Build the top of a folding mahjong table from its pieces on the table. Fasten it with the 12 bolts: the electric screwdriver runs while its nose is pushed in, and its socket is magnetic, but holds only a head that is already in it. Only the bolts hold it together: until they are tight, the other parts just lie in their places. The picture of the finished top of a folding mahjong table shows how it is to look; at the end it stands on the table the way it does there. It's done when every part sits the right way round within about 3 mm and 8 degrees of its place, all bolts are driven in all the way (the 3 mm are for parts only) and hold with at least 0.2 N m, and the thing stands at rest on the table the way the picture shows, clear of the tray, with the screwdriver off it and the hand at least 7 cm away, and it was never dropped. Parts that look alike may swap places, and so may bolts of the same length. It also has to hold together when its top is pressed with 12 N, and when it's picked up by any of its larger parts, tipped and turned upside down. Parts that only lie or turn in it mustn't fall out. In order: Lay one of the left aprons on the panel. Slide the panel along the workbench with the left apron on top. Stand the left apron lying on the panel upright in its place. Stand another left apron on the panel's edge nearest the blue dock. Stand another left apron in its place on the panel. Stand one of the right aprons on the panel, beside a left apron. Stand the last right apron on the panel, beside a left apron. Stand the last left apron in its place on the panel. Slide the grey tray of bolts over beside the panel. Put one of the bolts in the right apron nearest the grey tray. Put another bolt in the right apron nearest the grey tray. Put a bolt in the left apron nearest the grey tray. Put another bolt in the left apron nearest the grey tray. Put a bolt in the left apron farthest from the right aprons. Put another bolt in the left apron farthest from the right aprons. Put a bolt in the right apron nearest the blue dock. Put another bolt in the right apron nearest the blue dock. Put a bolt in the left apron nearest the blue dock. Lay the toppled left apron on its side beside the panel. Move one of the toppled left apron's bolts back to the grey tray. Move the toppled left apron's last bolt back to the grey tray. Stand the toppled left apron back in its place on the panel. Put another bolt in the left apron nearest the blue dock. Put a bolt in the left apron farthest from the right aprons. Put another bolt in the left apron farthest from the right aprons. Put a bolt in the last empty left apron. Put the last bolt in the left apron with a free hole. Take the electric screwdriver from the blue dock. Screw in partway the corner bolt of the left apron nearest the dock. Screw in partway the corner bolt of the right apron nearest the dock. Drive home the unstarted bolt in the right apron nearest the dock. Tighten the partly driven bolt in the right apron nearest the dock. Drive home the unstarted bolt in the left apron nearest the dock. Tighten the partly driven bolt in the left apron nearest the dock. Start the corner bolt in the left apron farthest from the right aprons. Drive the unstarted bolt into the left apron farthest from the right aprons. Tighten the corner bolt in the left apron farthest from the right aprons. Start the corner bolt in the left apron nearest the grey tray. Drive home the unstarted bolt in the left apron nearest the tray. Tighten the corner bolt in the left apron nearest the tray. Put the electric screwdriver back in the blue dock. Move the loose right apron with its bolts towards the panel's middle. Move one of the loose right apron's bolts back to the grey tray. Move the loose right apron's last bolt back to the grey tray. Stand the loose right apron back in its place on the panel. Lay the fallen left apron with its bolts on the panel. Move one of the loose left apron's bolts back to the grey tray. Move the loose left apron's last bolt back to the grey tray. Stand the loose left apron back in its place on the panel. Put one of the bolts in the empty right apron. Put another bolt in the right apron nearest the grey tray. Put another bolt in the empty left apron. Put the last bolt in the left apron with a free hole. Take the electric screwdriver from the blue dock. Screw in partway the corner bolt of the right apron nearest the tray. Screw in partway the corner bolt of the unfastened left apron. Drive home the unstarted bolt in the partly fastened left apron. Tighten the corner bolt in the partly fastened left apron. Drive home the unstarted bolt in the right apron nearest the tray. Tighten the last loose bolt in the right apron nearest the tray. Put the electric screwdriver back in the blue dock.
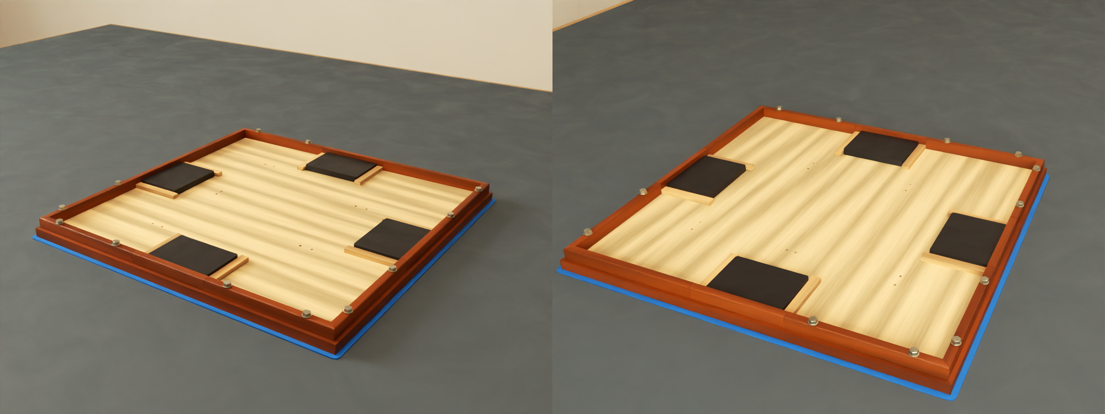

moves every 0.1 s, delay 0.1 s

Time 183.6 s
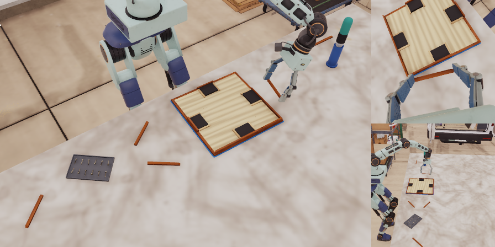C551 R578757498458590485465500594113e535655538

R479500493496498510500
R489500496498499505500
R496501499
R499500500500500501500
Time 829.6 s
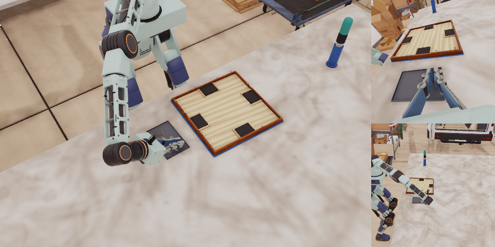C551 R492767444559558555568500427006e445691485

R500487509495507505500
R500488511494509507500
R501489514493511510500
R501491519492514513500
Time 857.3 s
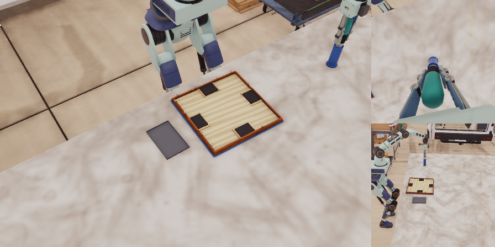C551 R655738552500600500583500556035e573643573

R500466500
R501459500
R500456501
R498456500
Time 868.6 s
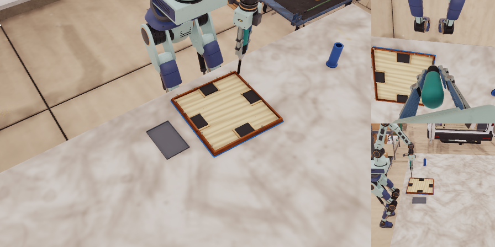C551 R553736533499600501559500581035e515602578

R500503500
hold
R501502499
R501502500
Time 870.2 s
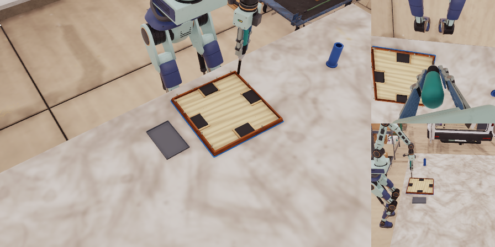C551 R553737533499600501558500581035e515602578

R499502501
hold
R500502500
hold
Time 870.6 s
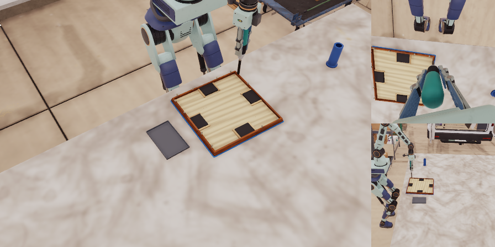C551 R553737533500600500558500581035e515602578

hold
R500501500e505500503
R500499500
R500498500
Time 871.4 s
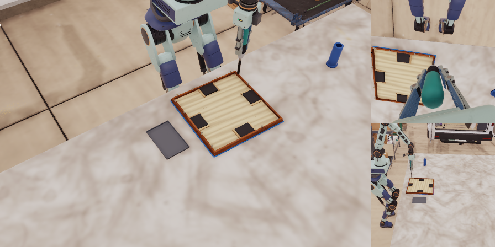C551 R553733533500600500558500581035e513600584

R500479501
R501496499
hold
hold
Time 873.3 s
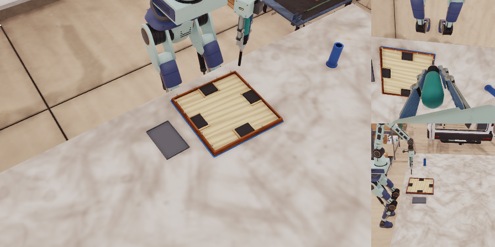C551 R553725533499600500559500581035e512599587

R490508503500511500500
R485514505500517500500
R484516505500517500500
R488513504500513500500
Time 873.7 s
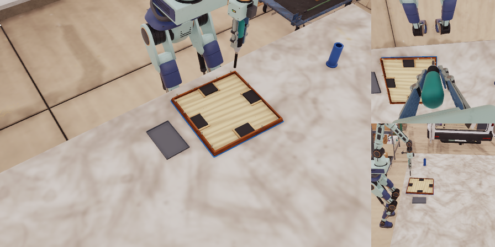C551 R548730535500600500573500568035e512599587

R493509502500508500500
R497505501
R499502500
hold
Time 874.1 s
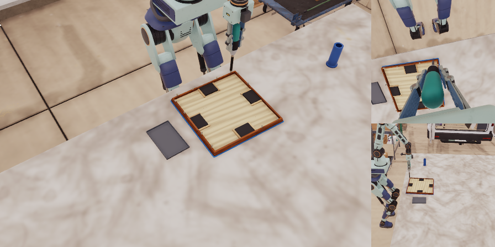C551 R545734535500600500579500561035e512599585

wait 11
R500500500
R501502501
R501503501
hold
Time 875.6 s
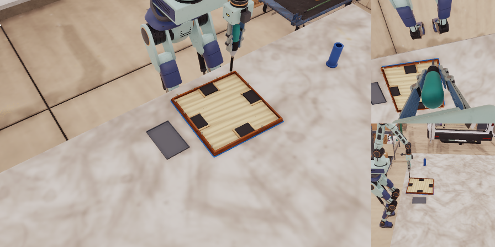C551 R545735535500600500579500561035e512600585

hold
R500499499
R501499499
R501499499
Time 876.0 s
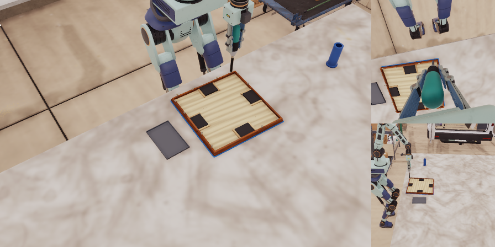C551 R546735535500600500579500561035e513600584

R501499500
R501499500
hold
hold
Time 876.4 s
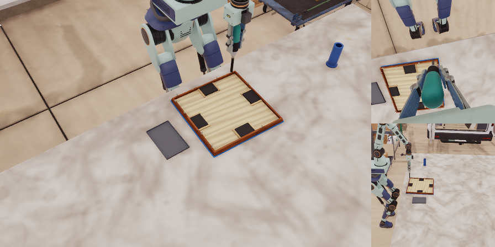C551 R546735535499600500579500561035e513600584

hold
hold
hold
hold
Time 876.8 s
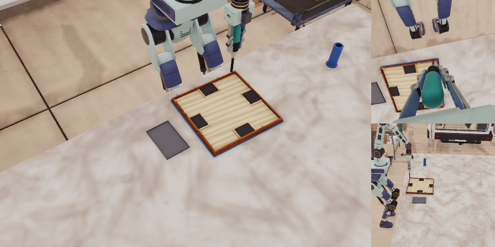C551 R546735535499600500579500561035e513600584

hold
R500501500
R500503500
R500504500
R500504500
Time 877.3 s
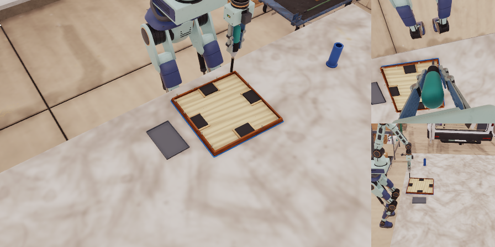C551 R546736535499600500579501561035e513600583

hold
R500503500
hold
hold
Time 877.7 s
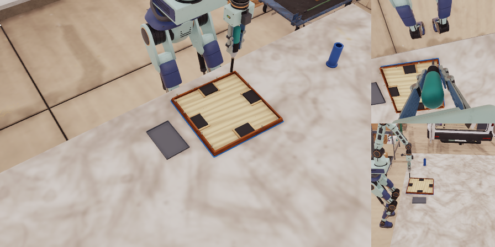C551 R546736535499600500579500561035e513600583

hold
hold
hold
hold
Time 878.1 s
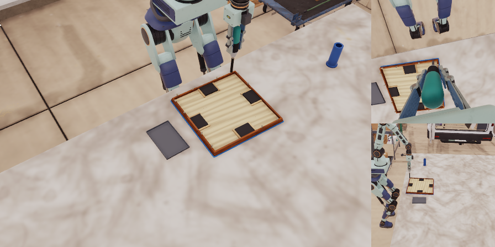C551 R546736535499600500579500561035e513600583

hold
hold
R501503501
hold
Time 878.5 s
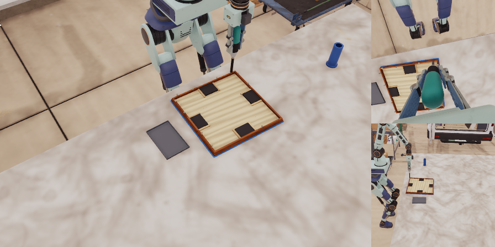C551 R546736535499600500579500561035e513600583

hold
R500502500
hold
hold
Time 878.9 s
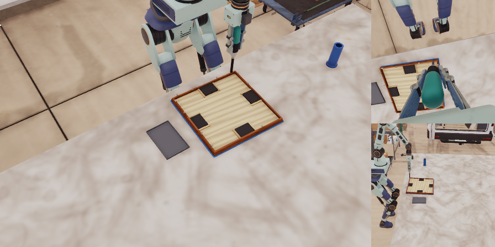C551 R546736535499600500579500561035e513600583

hold
hold
hold
hold
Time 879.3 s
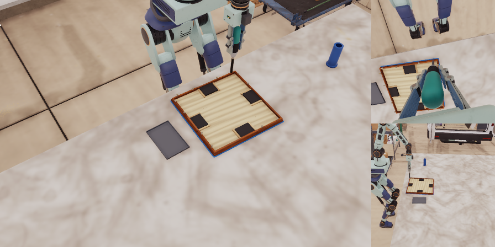C551 R546736535499600500579500561035e513600583

hold
hold
R500503501
hold
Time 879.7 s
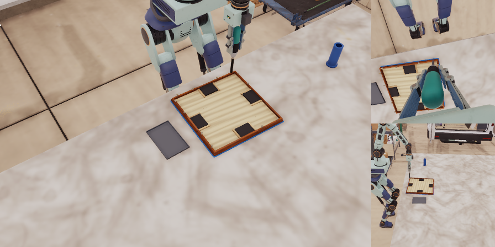C551 R546736535499600500579500561035e513600583

hold
hold
hold
hold
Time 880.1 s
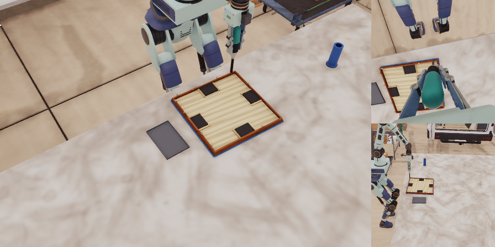C551 R546736535499600500579501561035e513600583

hold
hold
R501502500
hold
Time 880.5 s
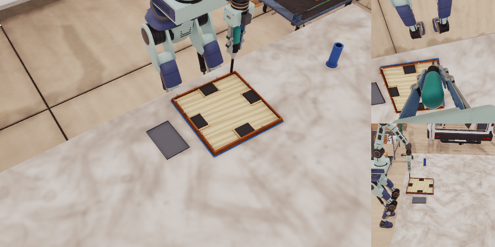C551 R546736535499600500579501561035e513600583

R501503499
R501503500
R501502501
R501502502
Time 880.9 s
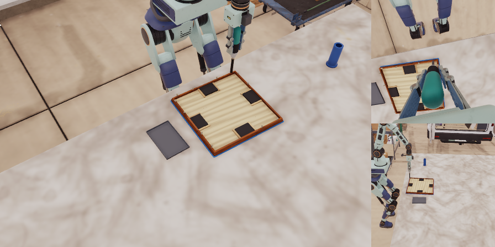C551 R546737535499600501579501561035e514600582

R500502502
hold
R499503501
R499503500
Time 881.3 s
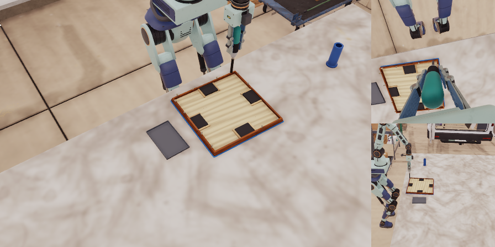C551 R546737535499600500579501561035e514600583

hold
R500502499
hold
R501503500
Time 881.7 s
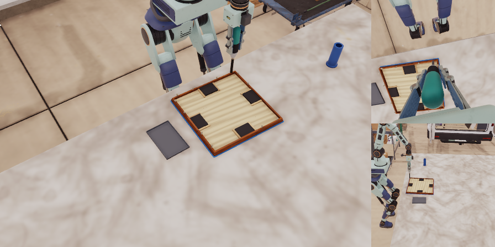C551 R546737535499600500579500561035e514600582

hold
hold
R500502501
hold
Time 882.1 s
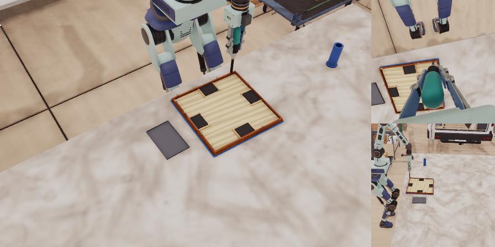C551 R546737535499600500579500561035e514600582

hold
hold
hold
Re504501501
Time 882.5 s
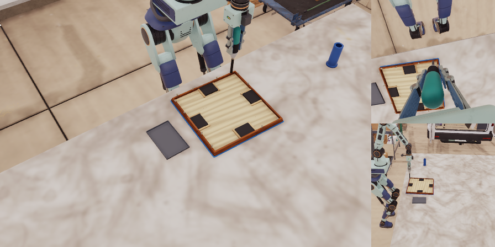C551 R546737535499600500579500561035e514600582

R500500500
R501498501
hold
R500496500
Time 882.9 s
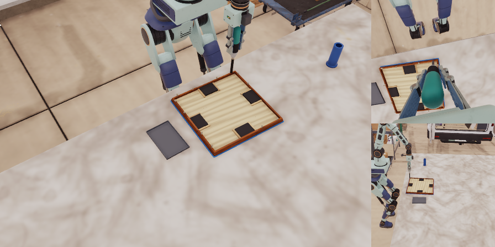C551 R546737535499600500579501561035e514600583

R500477500
R500459500
R500468500
R500489500
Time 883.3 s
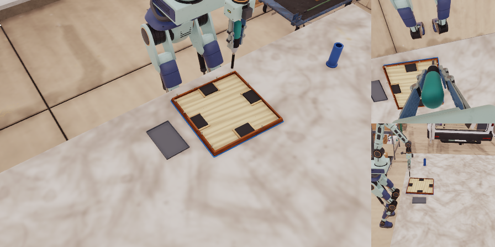C551 R546728535500600500579500561035e511598590

hold
hold
hold
hold
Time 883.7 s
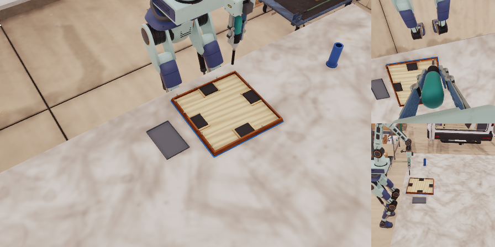C551 R546725535500600500579500561035e510598591

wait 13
R497500498500501500500
R492502496500502500500
R485506492500504500500
R478508488500505500500
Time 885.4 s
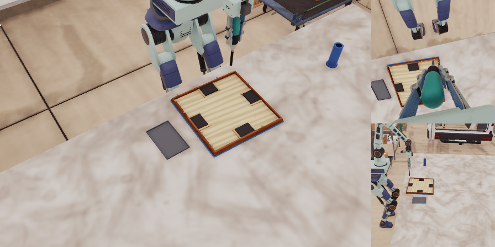C551 R543727533500600500581500559035e510598590

R474510486500506500500
R474511486500506500500
R479510489499505501500
R485509493500503501500
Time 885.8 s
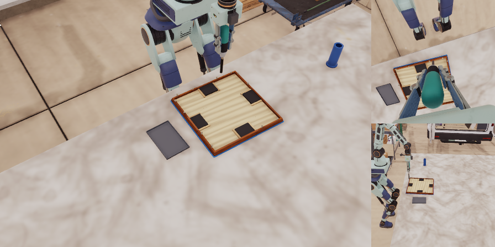C551 R533731528500600501585499552035e510599586

R492506496
R497503499
R500501500
hold
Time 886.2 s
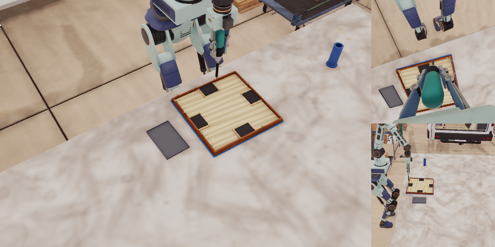C551 R530734526499600501586500551035e510600583

hold
hold
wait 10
R500501500
R500503500
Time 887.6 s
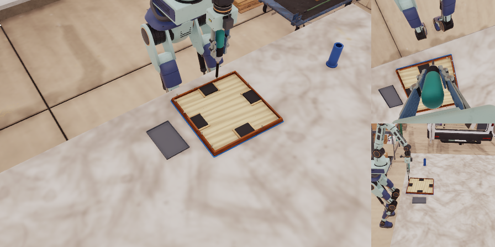C551 R530734526499600501586500551035e510600583

hold
hold
R501499500
hold
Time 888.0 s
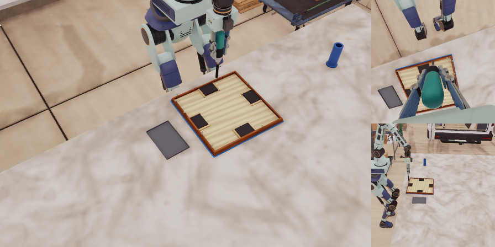C551 R530735526499600501586500551035e511600582

R501499499
R501498499
hold
hold
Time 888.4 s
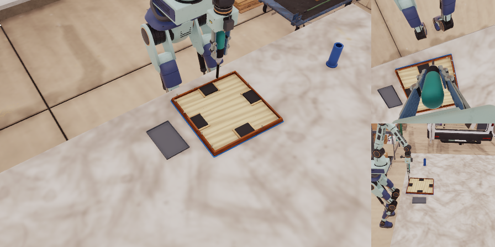C551 R531735526499600501586500551035e511600582

hold
hold
hold
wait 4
R500500500
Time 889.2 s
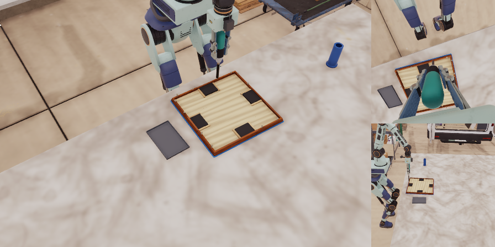C551 R531735526499600501586500551035e511600582

hold
hold
hold
hold
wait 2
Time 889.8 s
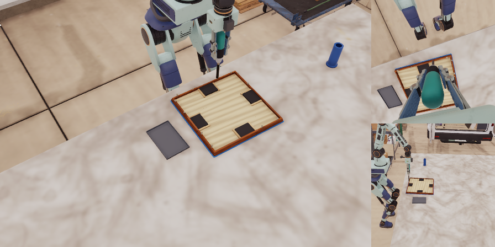C551 R531735526499600501586500551035e511600581

hold
hold
hold
R500500500
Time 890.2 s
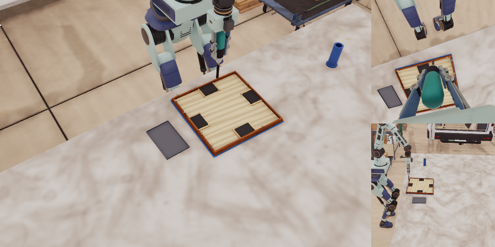C551 R531735526499600501586500551035e511600581

R500503500
R500505500
hold
hold
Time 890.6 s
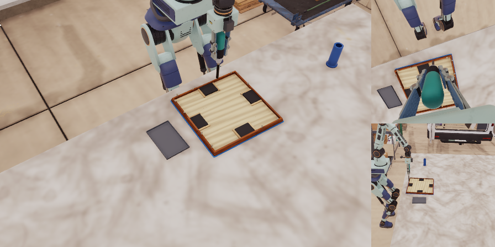C551 R531736526499600501586500551035e511601581

R500503501
hold
hold
hold
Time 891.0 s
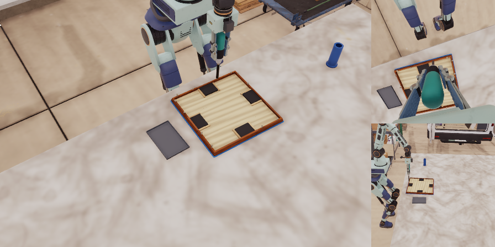C551 R531736526499600501586500551035e511601581

hold
hold
hold
hold
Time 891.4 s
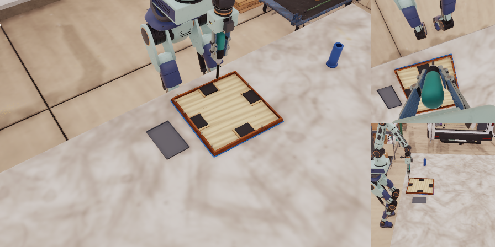C551 R531736526499600501586500551035e511601581

hold
hold
hold
hold
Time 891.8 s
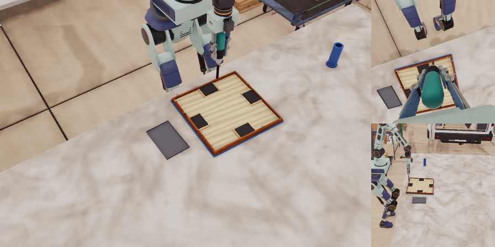C551 R531736526499600501586500551035e511601581

hold
hold
hold
hold
